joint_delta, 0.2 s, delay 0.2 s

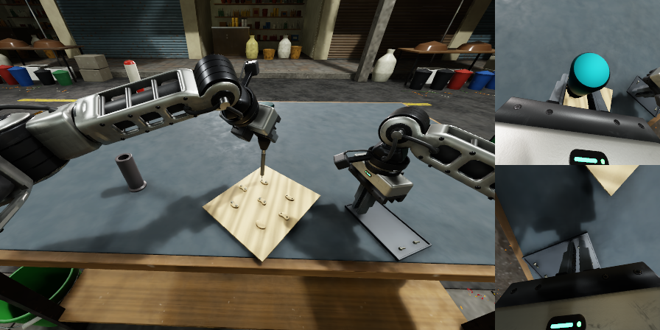R joints 67 52 -62 104 -101 102 -55, 440 -254 24, 0 0 -100, 98 22 0, 8. L joints 88 25 -76 100 -119 68 -138, 543 -21 158, 58 -41 -71, -57 -82 0, 35. Torso joints 252. Base. Camera 127 4 379, 79 4 -61, 5 -100 0

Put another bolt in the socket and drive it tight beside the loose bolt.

R506517507484507503468501 L500501501501500500500465 B500500500
